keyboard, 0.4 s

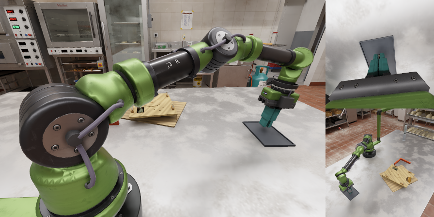R 369 283 472, -14 99 1, 99 14 -2, 6. Camera 314, -1 43 90, 100 1 0

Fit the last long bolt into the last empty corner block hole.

> a2 s6 q16 x1
